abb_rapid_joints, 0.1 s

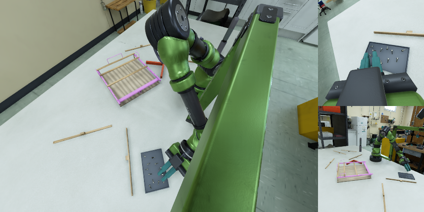R joints -56 49 56 131 -156 78 120, -21 467 57, 26 78 -56, 92 -39 -12, 11. Camera 12 444 528, 23 -41 -88, -87 -49 0
MoveAbsJ [-55.6,49.0,55.6,130.9,-156.3,77.9,119.8], vmax, fine, tool0;
g_MoveTo 11.4;

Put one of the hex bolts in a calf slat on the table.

MoveAbsJ [-58.5,50.0,52.4,131.3,-156.3,83.7,115.6], vmax, fine, tool0;
